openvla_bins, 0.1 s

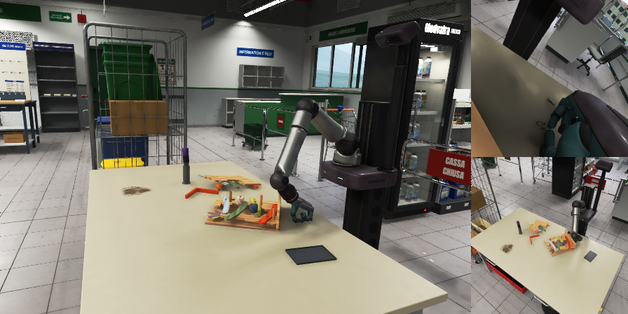R 284 285 1399, 1 97 23, 97 -7 25, 0, tips 18 38 104, 19 56 106, 6 43 71, -10 40 63, -21 39 57. Base. Camera 573, 3 -98 -22

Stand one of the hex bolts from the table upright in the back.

128 128 128 128 128 128 6 128 128 128 128 128 128 128 128 128 128 128 128 128 128 128 128 128 128
